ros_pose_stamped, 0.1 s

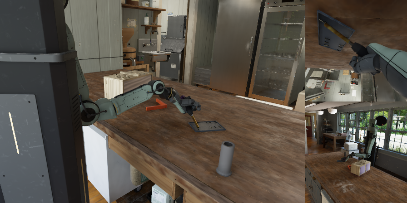R 364 -596 88, 13 -98 13, 37 -8 -93, 0, tips 44 76 123, 27 49 78, 7 48 78, -13 45 71. Base. Camera -622 -312 425, 95 -3 -32, -3 -100 2
pose: {position: {x: 0.3636, y: -0.5956, z: 0.0880}, orientation: {x: 0.077, y: 0.654, z: -0.730, w: 0.183}}
gripper: {position: 0.0000}
thumb: {thumb_x: 0.0442, thumb_y: 0.0760, thumb_z: 0.1233}
index: {index_x: 0.0269, index_y: 0.0490, index_z: 0.0781}
middle: {middle_x: 0.0075, middle_y: 0.0483, middle_z: 0.0779}
ring: {ring_x: -0.0133, ring_y: 0.0452, ring_z: 0.0706}
base: {forward: 0.0000, left: 0.0000, turn_left: 0.000}

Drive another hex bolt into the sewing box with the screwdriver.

pose: {position: {x: 0.3680, y: -0.5937, z: 0.0921}, orientation: {x: 0.077, y: 0.657, z: -0.728, w: 0.182}}
thumb: {thumb_x: 0.0431, thumb_y: 0.0782, thumb_z: 0.1220}
index: {index_x: 0.0277, index_y: 0.0559, index_z: 0.0700}
middle: {middle_x: 0.0065, middle_y: 0.0553, middle_z: 0.0709}
ring: {ring_x: -0.0135, ring_y: 0.0523, ring_z: 0.0650}
